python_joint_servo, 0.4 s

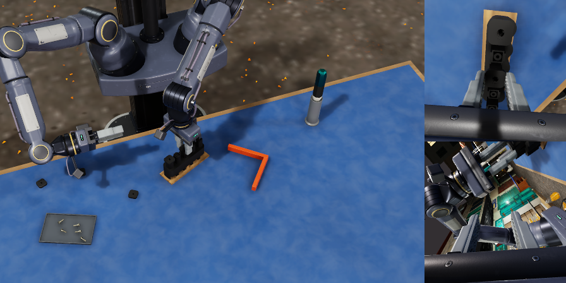R joints 55 51 32 86 34 87 -10, 451 -240 170, -1 100 0, -50 0 -87, 43. L joints -27 60 9 70 -28 67 -18, 510 -61 93, -2 5 -100, -91 -41 0, 27. Torso joints 455. Base. Camera 1579 -388 1469, -59 23 -77, 35 94 1
right.servo_j([0.966, 0.898, 0.566, 1.497, 0.598, 1.525, -0.168])
right.gripper.move(0.043)
left.servo_j([-0.469, 1.040, 0.150, 1.227, -0.489, 1.166, -0.316])
left.gripper.move(0.027)
torso.move(0.455)
base.move(0.000, 0.000, 0.000)

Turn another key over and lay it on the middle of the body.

right.servo_j([0.963, 0.895, 0.564, 1.495, 0.595, 1.522, -0.166])
left.servo_j([-0.472, 1.037, 0.148, 1.227, -0.490, 1.172, -0.315])
left.gripper.move(0.038)
